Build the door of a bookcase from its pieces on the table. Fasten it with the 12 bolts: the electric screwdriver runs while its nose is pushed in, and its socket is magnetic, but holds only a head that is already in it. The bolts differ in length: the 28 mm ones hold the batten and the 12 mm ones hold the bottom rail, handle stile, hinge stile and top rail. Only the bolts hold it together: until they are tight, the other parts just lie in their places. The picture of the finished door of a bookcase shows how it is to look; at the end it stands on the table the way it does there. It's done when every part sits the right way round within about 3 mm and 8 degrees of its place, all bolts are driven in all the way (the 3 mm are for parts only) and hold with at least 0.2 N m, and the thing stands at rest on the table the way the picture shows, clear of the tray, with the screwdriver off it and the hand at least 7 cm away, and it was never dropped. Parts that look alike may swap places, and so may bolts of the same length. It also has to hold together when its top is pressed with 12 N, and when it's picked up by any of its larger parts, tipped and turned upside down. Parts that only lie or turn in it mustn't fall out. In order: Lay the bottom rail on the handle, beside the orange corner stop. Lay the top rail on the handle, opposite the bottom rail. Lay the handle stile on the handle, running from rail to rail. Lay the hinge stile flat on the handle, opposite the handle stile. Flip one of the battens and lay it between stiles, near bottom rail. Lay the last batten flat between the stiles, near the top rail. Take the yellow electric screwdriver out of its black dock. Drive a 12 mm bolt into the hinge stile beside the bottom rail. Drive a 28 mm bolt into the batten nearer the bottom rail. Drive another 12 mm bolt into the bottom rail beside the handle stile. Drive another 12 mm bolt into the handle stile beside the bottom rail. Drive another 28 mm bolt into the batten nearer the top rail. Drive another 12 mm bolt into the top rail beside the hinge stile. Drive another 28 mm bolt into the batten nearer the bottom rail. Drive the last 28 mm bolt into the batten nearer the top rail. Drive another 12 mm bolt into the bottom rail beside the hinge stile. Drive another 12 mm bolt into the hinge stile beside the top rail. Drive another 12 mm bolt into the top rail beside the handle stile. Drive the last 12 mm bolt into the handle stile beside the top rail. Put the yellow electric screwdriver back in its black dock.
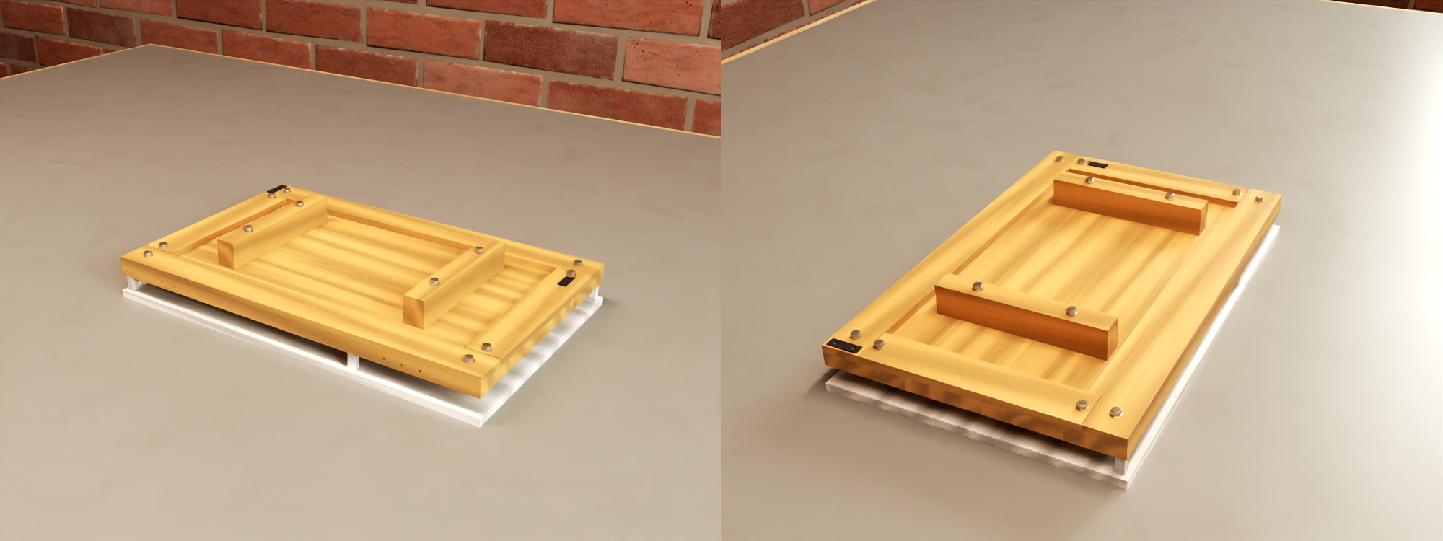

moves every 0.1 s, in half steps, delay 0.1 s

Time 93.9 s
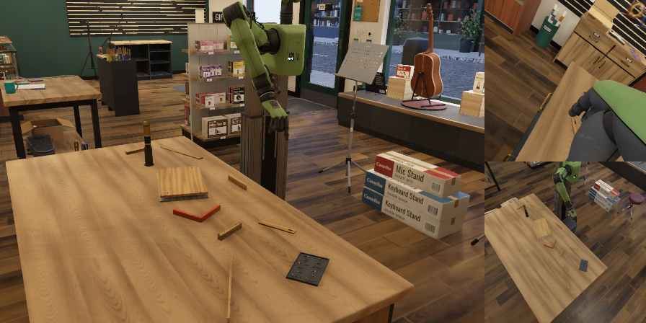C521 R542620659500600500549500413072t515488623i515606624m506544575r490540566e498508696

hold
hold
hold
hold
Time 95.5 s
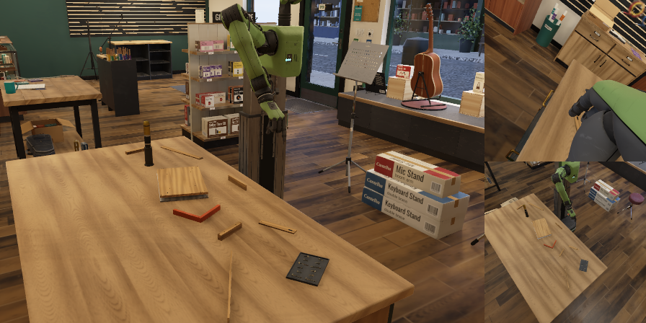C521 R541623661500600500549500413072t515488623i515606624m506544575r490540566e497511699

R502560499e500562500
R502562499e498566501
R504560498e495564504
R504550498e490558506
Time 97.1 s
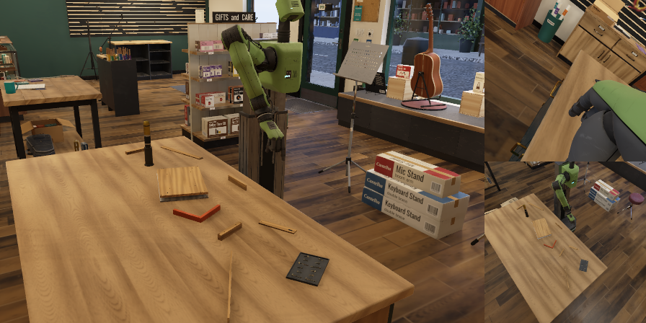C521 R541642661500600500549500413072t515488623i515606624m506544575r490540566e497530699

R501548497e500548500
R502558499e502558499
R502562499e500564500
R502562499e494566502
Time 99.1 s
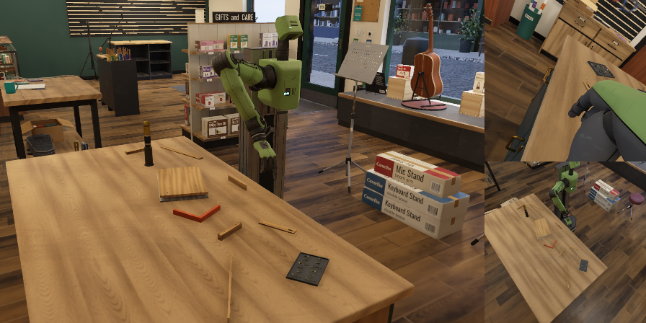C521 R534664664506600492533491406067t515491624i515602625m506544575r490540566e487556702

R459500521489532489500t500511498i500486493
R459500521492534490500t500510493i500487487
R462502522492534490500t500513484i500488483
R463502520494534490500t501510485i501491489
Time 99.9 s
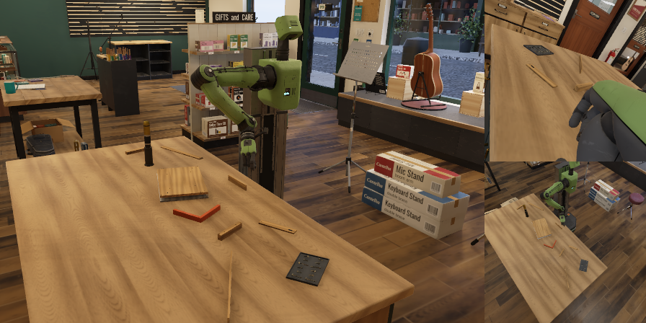C521 R519664671514596476483478404026t516518607i516575607m506544575r490540566e464572715

R466500518495532487500t500504499i501494499m500500497r500500497
R467500516495532487500t500501500i500501500m501500500r501500500
R470502517495532487500m500500501r500500501e473544539
R473500518495532487500e494512511
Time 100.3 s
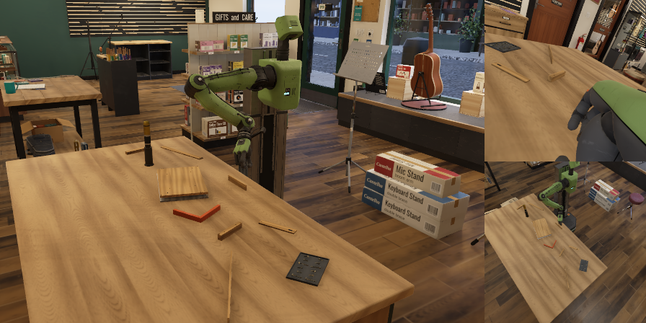C521 R512664675517593468459477412022t516520606i517572607m506543573r490540565e454584725

R474500515495532487500t500499500e504494494
R473500513494532485500
R472502516494534485500e479548543
R471502518494534485500
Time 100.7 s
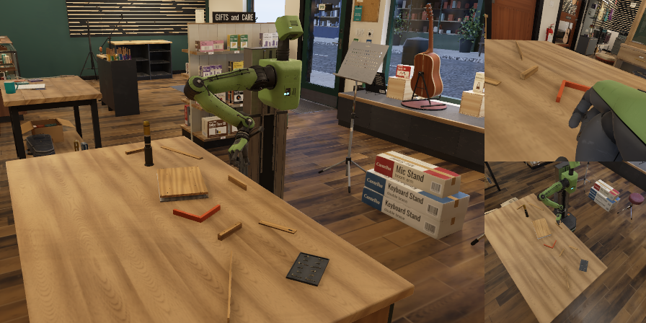C521 R507664677518590461437479425025t516519607i516575607m506544574r490540566e453586727

R472502520495534487500
R473500520495532489500
R472500522494530492500
R472500522495526493500
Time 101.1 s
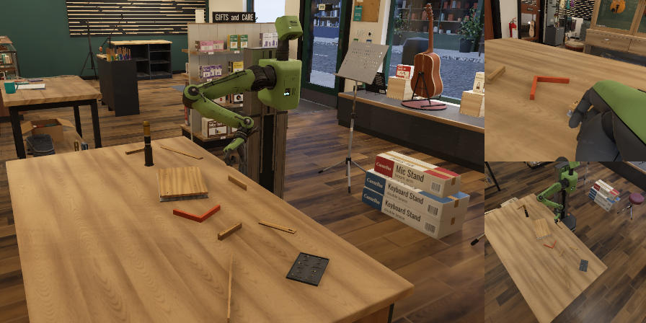C521 R501665681516587453420483443025t516519607i516575607m506544574r490540566e449598738

R476502521496522495500
R483502516497516497500
R490500508
R499498503500502500500
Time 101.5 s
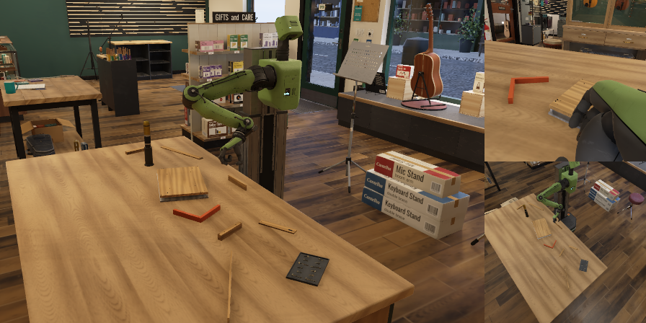C521 R496665685512585448412485455025t516519607i516575607m506544574r490540566e449599739

R502500499
R500500500
hold
hold
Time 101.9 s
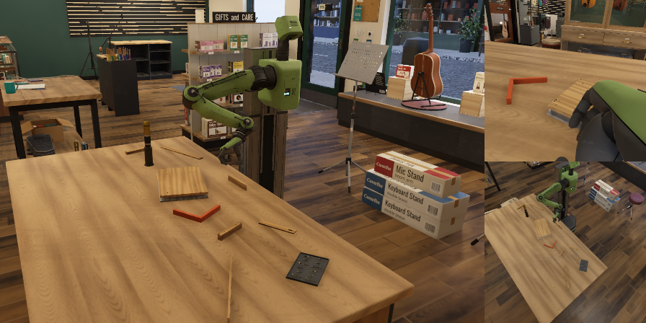C521 R496665685511585448412485455025t516519607i516575607m506544574r490540566e449600740

hold
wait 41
R502504499
R502518495505496496500
R505534491508494494500
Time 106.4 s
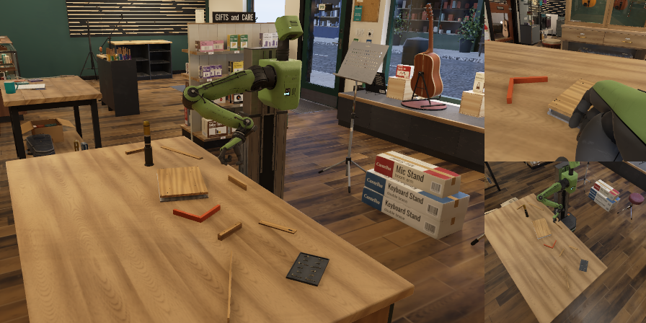C521 R496665684512585449412485455025t516519607i516575607m506544574r490540566e449600740

R509548490511492491500
R513554488511490489500
R515554489511488489500
R516552491510488492500
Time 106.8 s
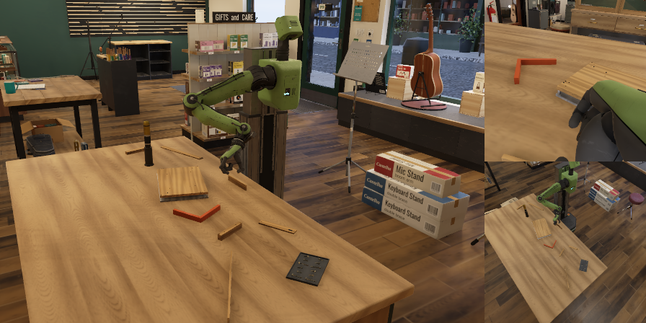C521 R498676683520588456414494449025t516519607i516575607m506544574r490540566e448610747

R511544495508494494500
R506534498506498498500
R502524499504500498500
R499516498
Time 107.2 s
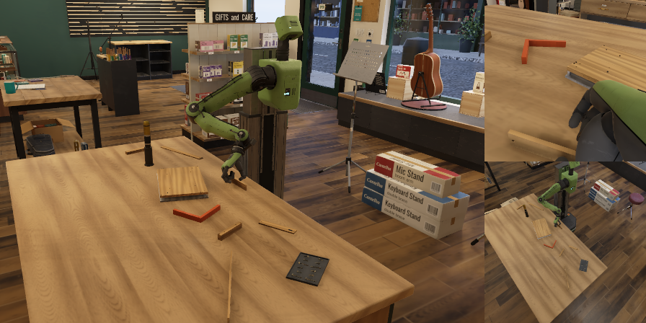C521 R500684682525589462416500445025t516519607i516575607m506544574r490540566e451621755

R497508497
R491502495
R489500494
R489498494498500501500
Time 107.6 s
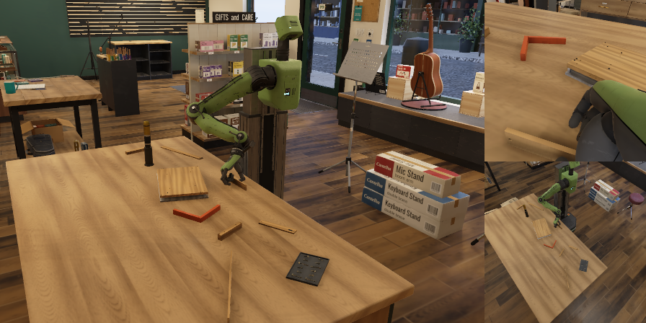C521 R499686681525589462416500445025t516519607i516575607m506544574r490540566e452623756

R491498495
R491500495497500499500
R491500495
hold
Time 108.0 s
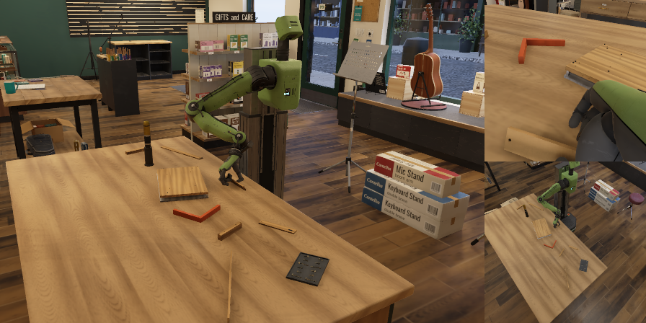C521 R497686680525589461416500445025t516519607i516575607m506544574r490540566e451620754

R503500501
R509500505503500501500
R515500509
R515500509
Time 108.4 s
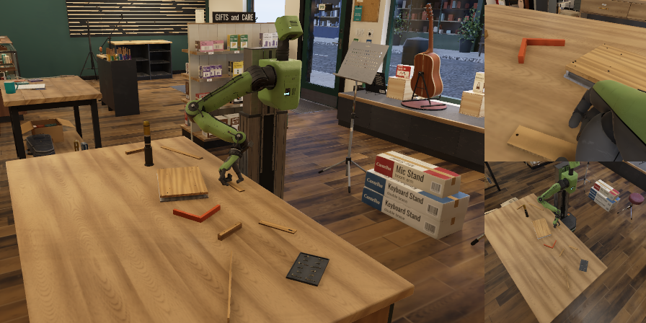C521 R498686680525589462416500445025t516519607i516575607m506544574r490540566e451620754

R509500505502500499500
hold
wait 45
R500502500
R501504502502504499500
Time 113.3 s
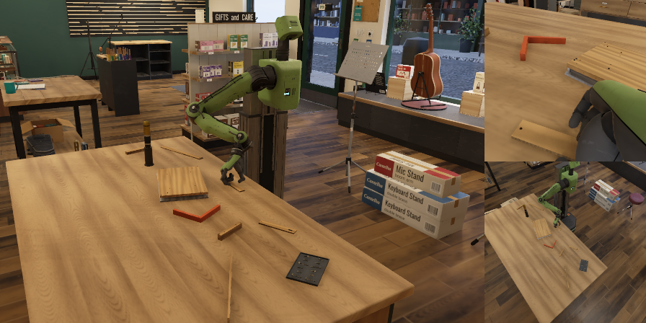C521 R499686681525589462416501445025t516519607i516575607m506544574r490540566e452623756

R501508502
R500510500503502501500
R500510500503500501500
hold
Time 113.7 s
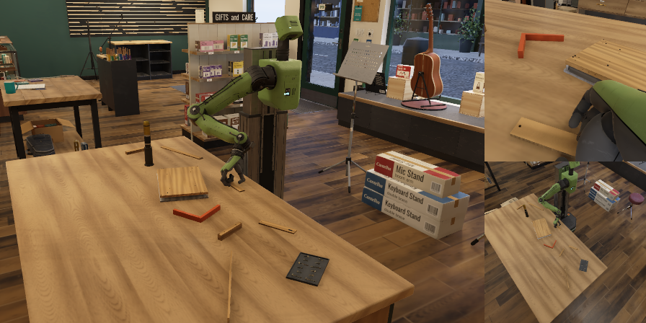C521 R499688681525590463415501447025t516519607i516575607m506544574r490540566e453625757

hold
hold
Ri500499501
hold
R500500500
hold
hold
hold
hold
Ri499500500
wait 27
Rt501504500i501495500
hold
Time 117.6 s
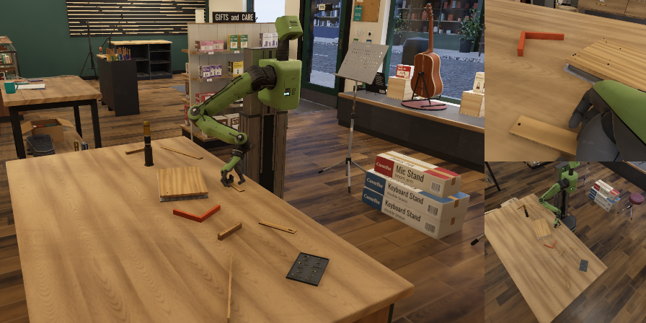C521 R499688681524590464415501447025t516519607i516574608m506544574r490540566e454626758

Ri501495500
R500500500t500502500i500495500
Rt500503500i500495500
Rt500503500i500495500
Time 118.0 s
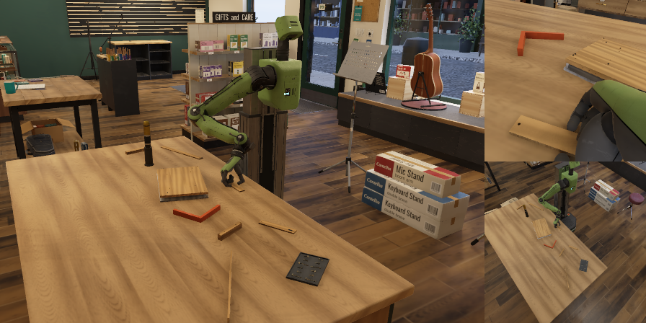C521 R499688681524590464415501447018t517523607i517568608m506544574r490540566e454626758

Rt500503500i500495500
Rt500503500i500495500
Rt500499500i500499500
Rt500501499i500497499m500500499r500500499
Rt500503499i501496498m500500497r500500497
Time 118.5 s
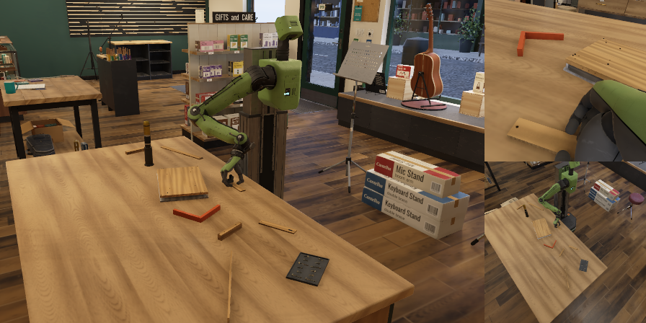C521 R499688682524590463415501447013t517526607i518564608m506543574r490540566e453626758

Rt501505499i501495498
Rm500500497r500500497
Rt500505498i501494497m500500497r500500497
Ri501493497m500500497
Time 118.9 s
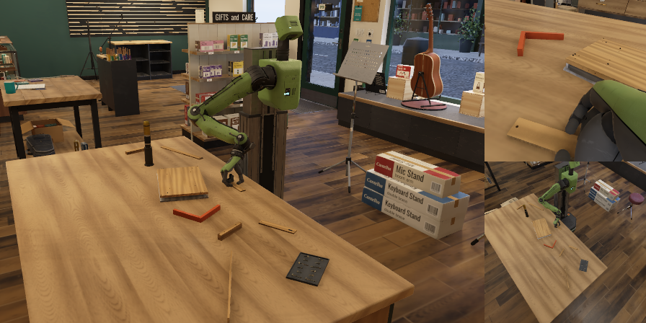C521 R499688682524590464415501447012t517527607i518564608m506543571r490540563e453626758

Rt500506497i501492496m500500497r500500497
Rm500500497r500501497
Rm500500497
Rm500500497r500501498
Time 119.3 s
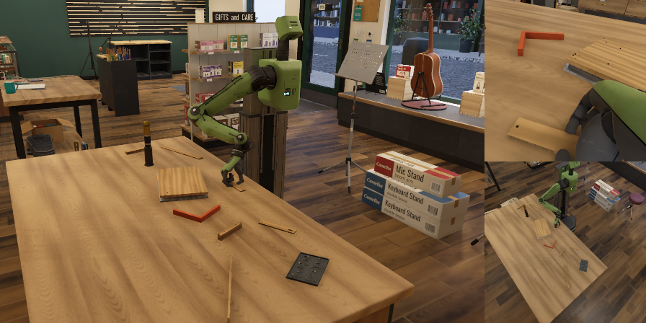C521 R499688682524590464415501447012t517527607i517564608m506544567r490541559e453626758

Rr500501498
Rm500501498
Rr500501498
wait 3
R499498498
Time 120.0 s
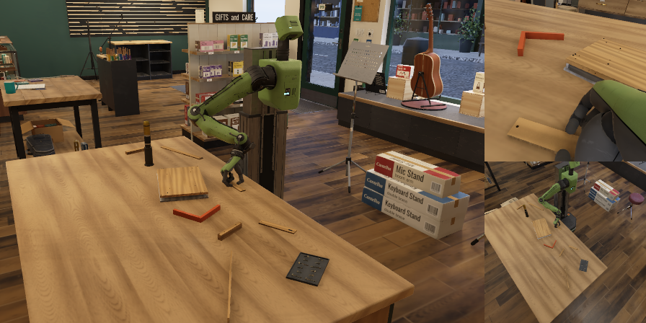C521 R499688682524590464415501447012t517527607i517564608m506545563r490543555e453626758

R499496498
R500492500497500499500
R501484502
R501476502496500500500
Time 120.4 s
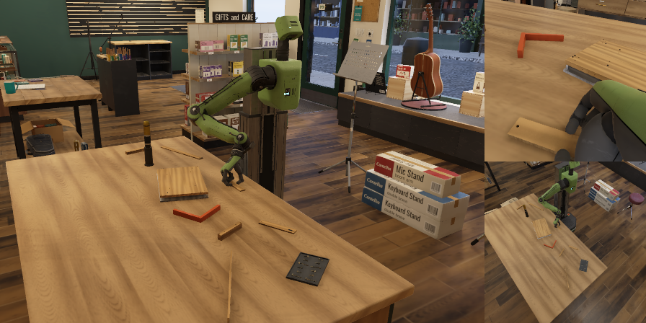C521 R499687681525589463415501447012t517527607i517564608m506545563r490543555e453625757

R502466499494500502500
R501456497493500503500
R501446497492500506500
R504446490490494506500
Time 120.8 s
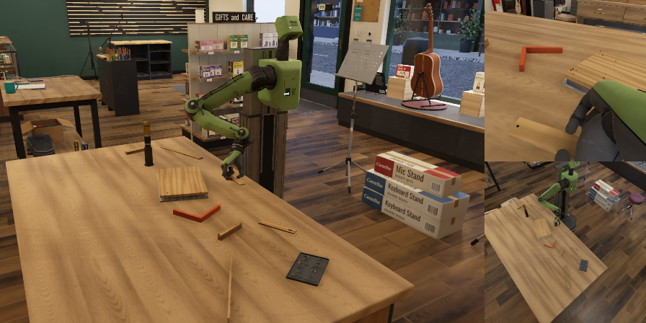C521 R499679681523588458415497447012t517527607i517564608m506545563r490543555e450617752

R509468464492480506500
R512490441494470502500
R513500432496464502500
R516500433498462501500
